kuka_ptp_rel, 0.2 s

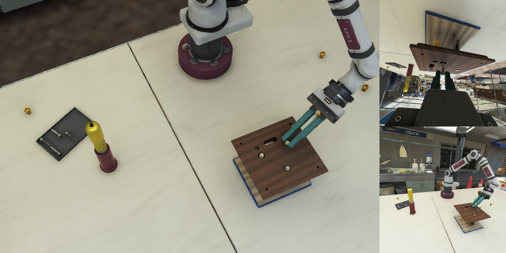R joints -30 46 95 -79 87 -62, 415 21 137, 15 -80 -58, 99 17 2, 11. Camera 719 -395 1005, -45 21 -87, 43 90 0

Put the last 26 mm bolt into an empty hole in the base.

PTP_REL {A1 -0.28, A2 0.65, A3 -0.42, A4 -0.19, A5 0.54, A6 -0.12}
GRIP(0.0)
